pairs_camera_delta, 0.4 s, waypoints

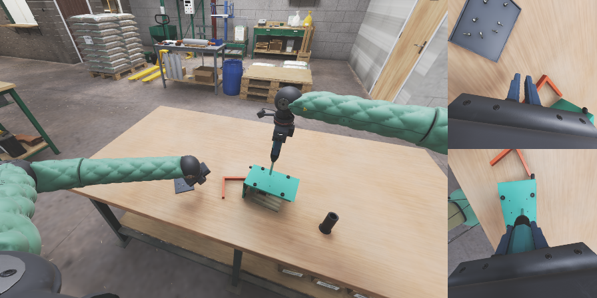R 210 0 746, -1 78 63, 32 -59 74, 34. L -104 148 901, 15 38 91, 80 -59 12, 11. Base. Camera 761, 0 -78 -63

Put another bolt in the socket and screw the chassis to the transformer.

R: position x=+20 y=+3 z=+3 rotation rx=+0.1 ry=+0.4 rz=-0.9 grip=-34 | L: position x=-75 y=+10 z=+27 rotation rx=-23.4 ry=-15.3 rz=-10.6 | base forward=+0 left=+0 turn_left=-0.1
